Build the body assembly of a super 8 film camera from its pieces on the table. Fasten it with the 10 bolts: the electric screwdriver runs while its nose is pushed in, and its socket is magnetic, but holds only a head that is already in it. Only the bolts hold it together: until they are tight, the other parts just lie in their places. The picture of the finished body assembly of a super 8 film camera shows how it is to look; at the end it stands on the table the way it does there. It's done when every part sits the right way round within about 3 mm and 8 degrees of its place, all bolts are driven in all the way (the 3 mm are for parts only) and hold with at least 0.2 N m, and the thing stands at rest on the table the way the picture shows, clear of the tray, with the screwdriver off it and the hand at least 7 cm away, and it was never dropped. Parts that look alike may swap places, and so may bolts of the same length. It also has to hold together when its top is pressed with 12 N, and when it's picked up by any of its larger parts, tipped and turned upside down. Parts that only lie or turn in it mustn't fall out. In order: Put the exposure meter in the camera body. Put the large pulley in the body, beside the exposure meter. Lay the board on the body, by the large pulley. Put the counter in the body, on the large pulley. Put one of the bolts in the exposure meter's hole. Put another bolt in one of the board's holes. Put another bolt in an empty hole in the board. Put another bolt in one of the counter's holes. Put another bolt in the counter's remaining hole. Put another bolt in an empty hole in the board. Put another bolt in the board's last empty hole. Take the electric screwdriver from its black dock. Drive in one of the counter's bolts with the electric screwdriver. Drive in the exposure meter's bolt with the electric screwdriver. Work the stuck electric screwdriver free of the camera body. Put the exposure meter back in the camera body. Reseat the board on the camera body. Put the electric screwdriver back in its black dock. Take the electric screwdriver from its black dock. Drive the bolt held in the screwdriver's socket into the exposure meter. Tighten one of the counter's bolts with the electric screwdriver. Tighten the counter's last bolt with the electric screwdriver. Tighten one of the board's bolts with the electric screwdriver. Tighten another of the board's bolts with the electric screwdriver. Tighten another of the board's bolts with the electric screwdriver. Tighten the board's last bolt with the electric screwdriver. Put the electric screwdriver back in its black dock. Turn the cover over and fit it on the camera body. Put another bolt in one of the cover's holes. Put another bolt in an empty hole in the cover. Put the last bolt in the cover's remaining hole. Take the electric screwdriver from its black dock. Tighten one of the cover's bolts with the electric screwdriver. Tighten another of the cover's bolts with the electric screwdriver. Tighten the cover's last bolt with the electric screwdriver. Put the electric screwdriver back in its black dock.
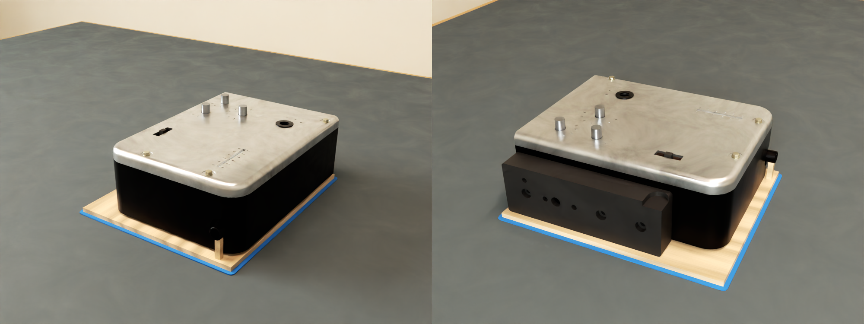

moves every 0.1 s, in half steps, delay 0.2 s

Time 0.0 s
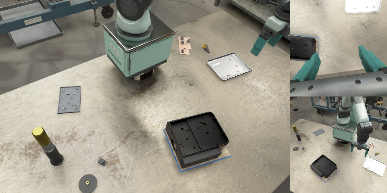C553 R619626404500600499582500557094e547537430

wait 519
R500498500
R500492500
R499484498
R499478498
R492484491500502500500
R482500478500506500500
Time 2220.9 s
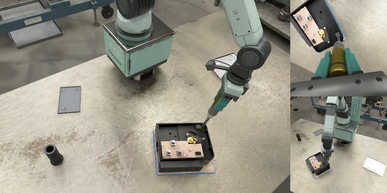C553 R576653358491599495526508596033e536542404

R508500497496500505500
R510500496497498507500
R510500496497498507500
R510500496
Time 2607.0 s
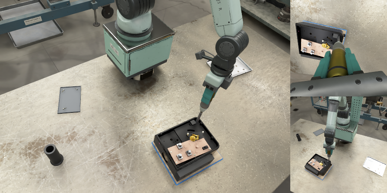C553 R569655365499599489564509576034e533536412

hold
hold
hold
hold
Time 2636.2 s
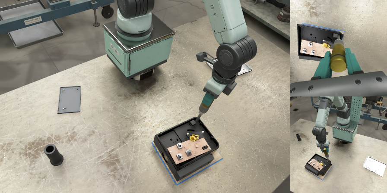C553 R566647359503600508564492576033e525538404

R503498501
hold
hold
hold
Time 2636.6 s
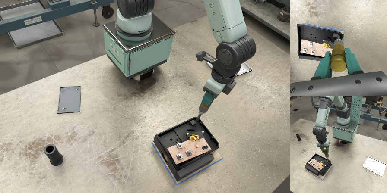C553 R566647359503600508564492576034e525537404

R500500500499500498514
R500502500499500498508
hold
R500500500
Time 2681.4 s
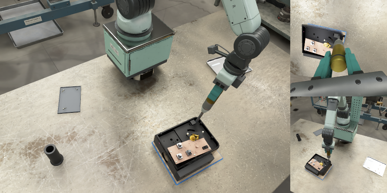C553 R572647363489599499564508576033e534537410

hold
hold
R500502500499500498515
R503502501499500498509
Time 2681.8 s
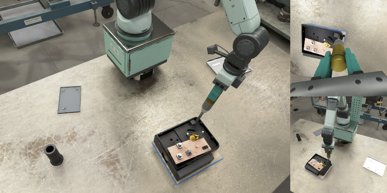C553 R571647363491600499564507577033e533537410

hold
hold
hold
hold
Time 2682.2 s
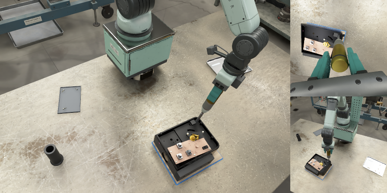C553 R572647363491600499564507577042e533537410

hold
hold
hold
hold
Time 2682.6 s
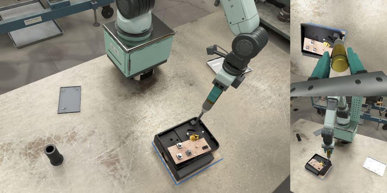C553 R572647363492600498564506577042e533537410

hold
hold
hold
hold
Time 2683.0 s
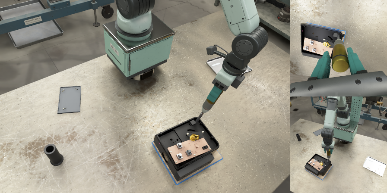C553 R572647363492600498564506577042e533537410

hold
hold
hold
hold
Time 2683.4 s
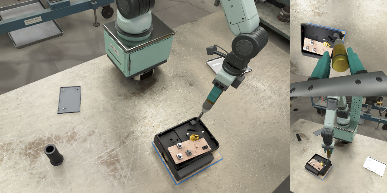C553 R572647363492600498564506577042e533537410

hold
hold
hold
hold
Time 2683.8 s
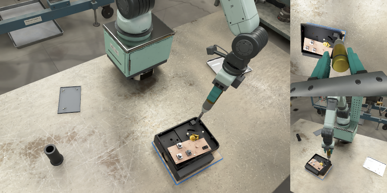C553 R572647363492600498564506577042e533537410

hold
hold
hold
hold
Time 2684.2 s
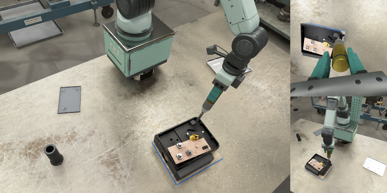C553 R572647363492600499564506577042e533537410

hold
hold
hold
hold
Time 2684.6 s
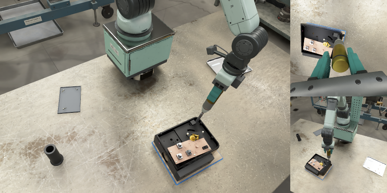C553 R572647363492600499564506577042e533537410

hold
hold
hold
hold
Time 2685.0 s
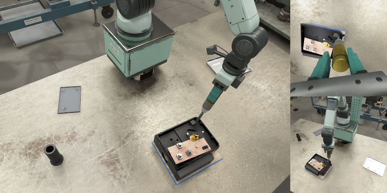C553 R572647363492600499564506577042e533537410

hold
hold
hold
hold
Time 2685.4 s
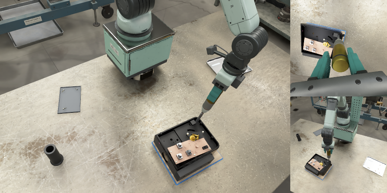C553 R572647363492600498564506577042e533537410

hold
hold
hold
hold
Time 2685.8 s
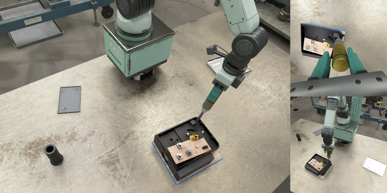C553 R572647363492600498564506577042e533537410

hold
hold
hold
hold
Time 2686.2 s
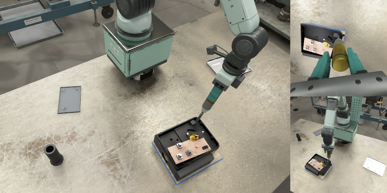C553 R572647363492600498564506577042e533537410

hold
hold
hold
hold
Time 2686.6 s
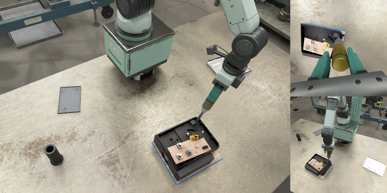C553 R572647363492600499564506577042e533537410

hold
hold
hold
hold
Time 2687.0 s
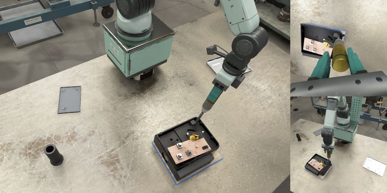C553 R572647363492600499564506577042e533537410

hold
hold
hold
hold
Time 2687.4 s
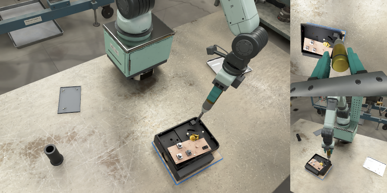C553 R572647363492600499564506577042e533537410

hold
hold
hold
hold
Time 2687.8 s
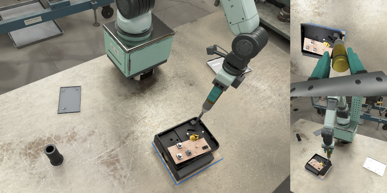C553 R572647363492600499564506577042e533537410

hold
hold
hold
hold
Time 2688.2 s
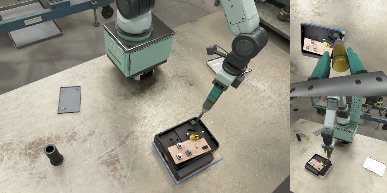C553 R572647363492600498564506577042e533537410

hold
hold
hold
hold
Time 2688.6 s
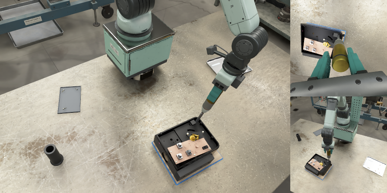C553 R572647363492600498564506577042e533537410

hold
hold
hold
hold
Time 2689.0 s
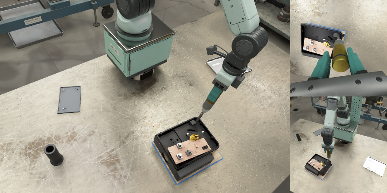C553 R572647363492600498564506577042e533537410

hold
hold
hold
hold
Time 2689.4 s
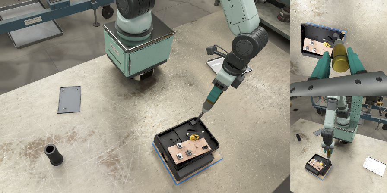C553 R572647363492600499564506577042e533537410

hold
hold
hold
hold
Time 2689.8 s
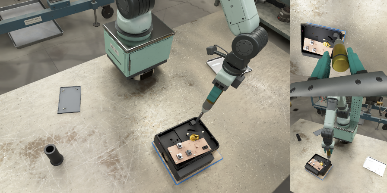C553 R572647363492600499564506577042e533537410

hold
hold
hold
hold
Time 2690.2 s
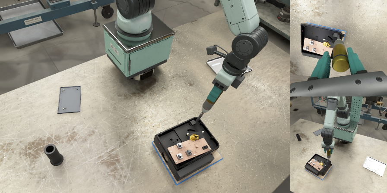C553 R572647363492600499564506577042e533537410

hold
hold
hold
hold
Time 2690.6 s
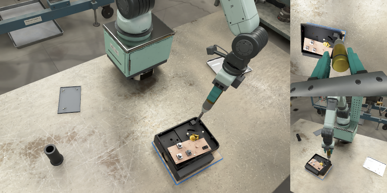C553 R572647363492600499564506577042e533537410

R500504500
R500506500498500501500
R498508501
R498510501
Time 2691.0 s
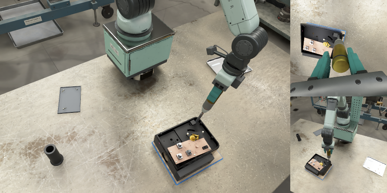C553 R572648363492600498564507577042e533537410

R500510500
R500508500
R500508500
R500510500498500501500
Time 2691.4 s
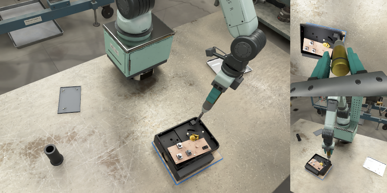C553 R571650363491600498564507577042e534538409

R500510500
R500508500
R498508501
R498510501
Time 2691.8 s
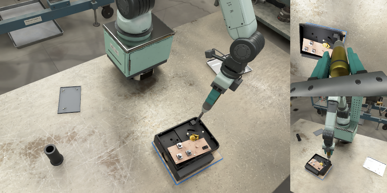C553 R571652363491600497564508577042e535539409

R500510500
R500508500
R500508500498500501500
R498510501
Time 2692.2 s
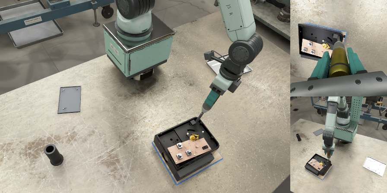C553 R571653363491600497564508577042e535539408

R498510501
R500508500
hold
hold
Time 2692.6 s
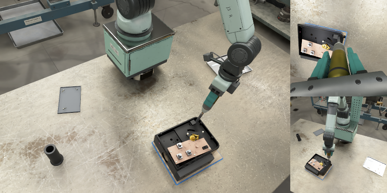C553 R571656364490599496564509577042e536540408

R500500500
hold
hold
hold
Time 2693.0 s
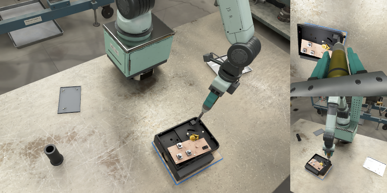C553 R571656364490599496564509577042e537540408

hold
hold
hold
hold
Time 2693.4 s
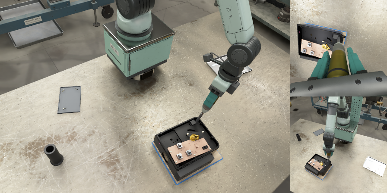C553 R571656364490599496564509577042e536540408

hold
hold
hold
hold
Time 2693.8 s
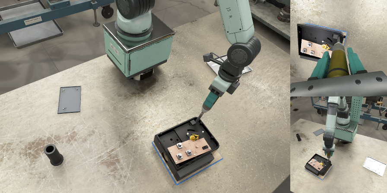C553 R571656364490599496564509577042e536540408

hold
hold
hold
hold
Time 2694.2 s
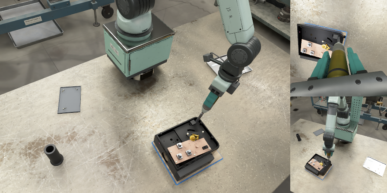C553 R571656364490599496564509577042e536540408

hold
hold
hold
hold
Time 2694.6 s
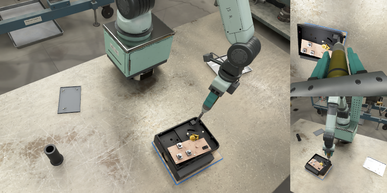C553 R571656364490599496564509577042e536540408

hold
hold
hold
hold
